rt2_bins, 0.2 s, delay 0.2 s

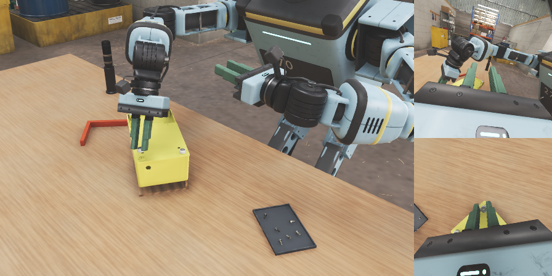R 693 -32 152, 37 21 -90, 50 -87 0, 15. L 534 95 337, 0 -100 9, -100 0 1, 28. Base. Camera 1160 668 656, -61 -61 -51, -71 70 0

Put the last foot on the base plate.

0 128 128 121 128 128 128 230 128 128 128 128 128 128 190 128 128 128
